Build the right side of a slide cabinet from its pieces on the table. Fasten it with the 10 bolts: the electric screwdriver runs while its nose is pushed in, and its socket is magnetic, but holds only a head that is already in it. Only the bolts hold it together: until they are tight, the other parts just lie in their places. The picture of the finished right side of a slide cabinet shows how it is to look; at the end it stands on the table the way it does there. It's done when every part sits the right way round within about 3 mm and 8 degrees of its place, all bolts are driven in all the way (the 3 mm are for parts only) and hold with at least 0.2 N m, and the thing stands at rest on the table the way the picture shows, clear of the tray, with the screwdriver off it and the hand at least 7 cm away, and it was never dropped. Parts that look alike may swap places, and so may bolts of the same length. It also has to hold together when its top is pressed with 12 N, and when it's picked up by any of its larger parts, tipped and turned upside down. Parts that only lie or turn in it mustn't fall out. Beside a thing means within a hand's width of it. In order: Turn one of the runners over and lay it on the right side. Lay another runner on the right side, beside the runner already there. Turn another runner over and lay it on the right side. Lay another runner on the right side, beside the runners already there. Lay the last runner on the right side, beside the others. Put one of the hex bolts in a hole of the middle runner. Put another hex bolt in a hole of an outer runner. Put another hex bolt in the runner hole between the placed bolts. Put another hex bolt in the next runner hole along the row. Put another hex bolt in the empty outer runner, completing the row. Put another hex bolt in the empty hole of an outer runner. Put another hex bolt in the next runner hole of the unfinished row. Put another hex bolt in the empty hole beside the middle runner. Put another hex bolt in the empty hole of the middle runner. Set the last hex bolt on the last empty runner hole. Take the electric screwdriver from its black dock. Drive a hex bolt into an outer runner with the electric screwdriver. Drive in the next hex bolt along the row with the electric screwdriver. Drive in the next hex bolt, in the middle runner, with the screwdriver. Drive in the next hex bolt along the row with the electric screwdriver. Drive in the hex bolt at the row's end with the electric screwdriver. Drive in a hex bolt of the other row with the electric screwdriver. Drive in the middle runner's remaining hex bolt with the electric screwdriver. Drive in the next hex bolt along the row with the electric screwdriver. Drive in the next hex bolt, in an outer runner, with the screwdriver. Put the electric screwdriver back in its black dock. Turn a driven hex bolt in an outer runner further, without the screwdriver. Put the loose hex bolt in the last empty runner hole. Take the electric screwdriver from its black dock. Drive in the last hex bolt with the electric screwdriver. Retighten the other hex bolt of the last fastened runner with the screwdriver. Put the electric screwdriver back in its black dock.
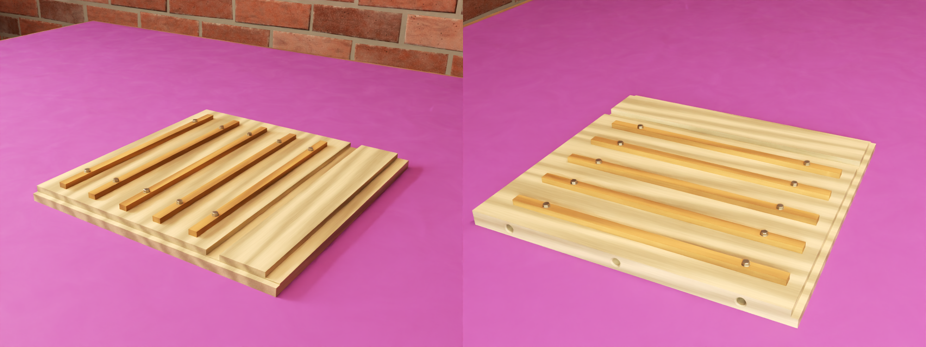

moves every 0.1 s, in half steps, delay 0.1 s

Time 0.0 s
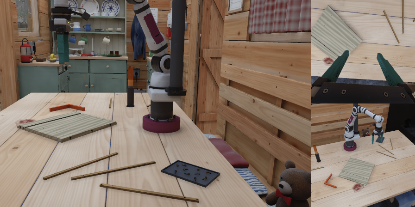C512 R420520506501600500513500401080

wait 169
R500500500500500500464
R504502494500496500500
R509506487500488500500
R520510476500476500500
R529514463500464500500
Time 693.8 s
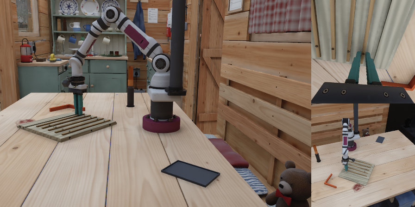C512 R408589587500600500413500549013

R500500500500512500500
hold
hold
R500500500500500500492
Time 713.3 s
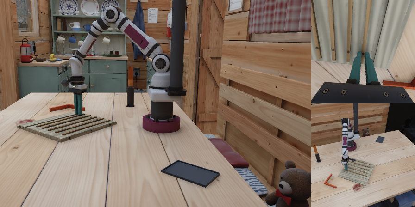C512 R408589587500600499415501552005

hold
hold
hold
R500500500500494500500
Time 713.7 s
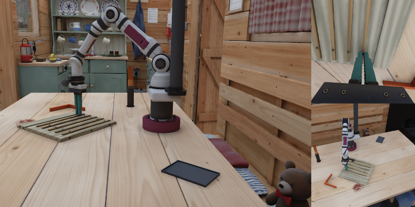C512 R408589587500600499415501552005

R500500500500488500500
R500500500500484500500
R500500500500484500500
R500500500500484500500
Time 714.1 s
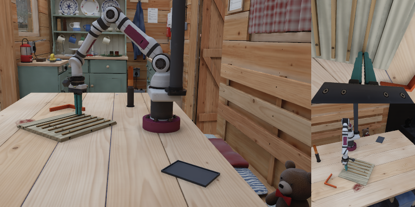C512 R408589587500600499411501545005

R500500500500484500500
R500500500500484500500
R499500498500484500500
R499500498500484500500
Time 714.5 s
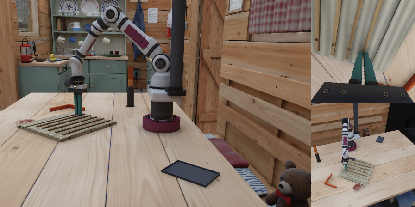C512 R408589587500600499406500535005

R499500498500486500500
R499500498500490500500
hold
hold
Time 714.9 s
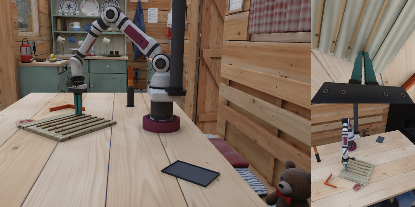C512 R408589587500600499404500527005

hold
R499500498498500501514
R499500498498500501506
hold
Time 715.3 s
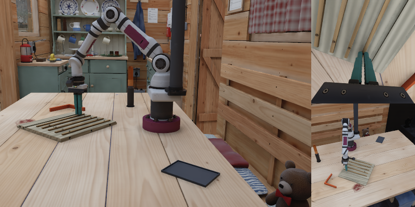C512 R408589587500600499404500526009

R500500500
hold
R500500500500508500500
R500500500500518500500
R500500500500524500500
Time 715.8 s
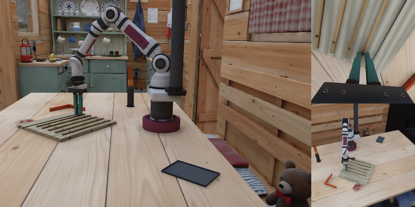C512 R408589587500600499405500530011

R500500500500524500500
R500500500500522500500
R500500500500518500500
R500500500500512500500
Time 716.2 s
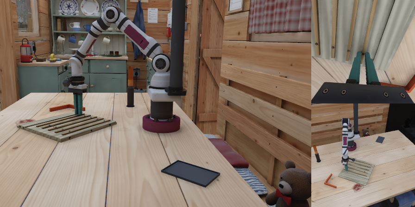C512 R408589587500600499411500545011

hold
hold
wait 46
R500500500500500500503
R500500500500504500500
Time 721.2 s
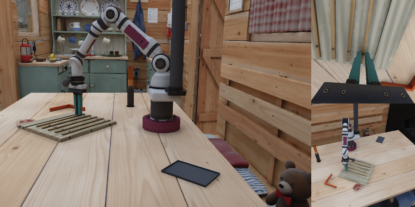C512 R408589587500600499413500549011

R500500500500506500500
R500502500500506500496
hold
hold
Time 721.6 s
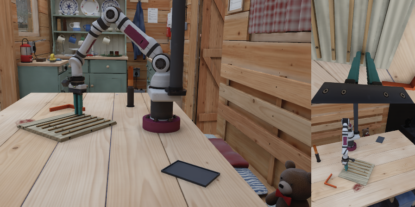C512 R408589587500600499414500551014

R500500500500500500490
hold
hold
hold
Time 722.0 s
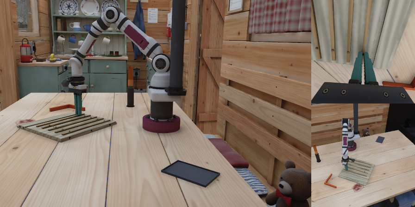C512 R408589587500600499414500552005

hold
R500502500
R500506500
R500508500
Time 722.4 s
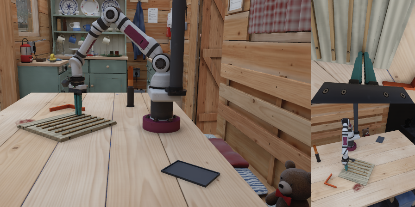C512 R408589587500600499414500552005

R501512502500498500500
R501512502500494500500
R501512502500490500500
R501512502502486499500
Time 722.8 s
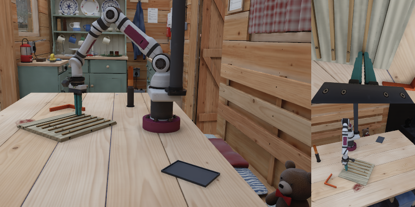C512 R408589587500600499414500550005

R501512502502484499500
R501512502500484500500
R501510502500484500500
R501510502500484500500
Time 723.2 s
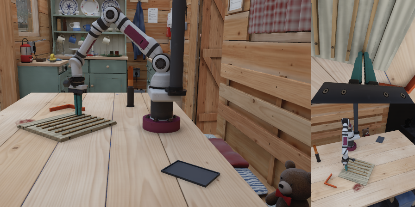C512 R408589587500600499409500541005

R501510502500484500500
R501510502502484499500
R500512500502484499500
R500510500500484500500
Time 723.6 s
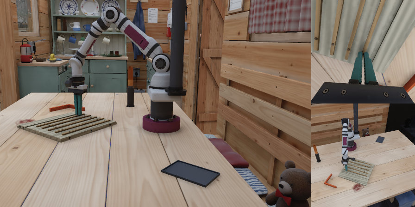C512 R408589587500600499405500532005

R500510500500484500500
R500510500500484500500
R500510500500484500500
R500510500500484500500
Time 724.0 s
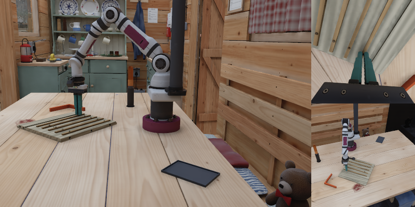C512 R408589587500600499402500522005

R500510500500486500500
R500510500500490500500
hold
hold
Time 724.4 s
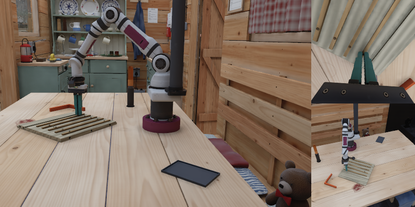C512 R408589587500600499401500513005

hold
hold
R500506500
R500500500
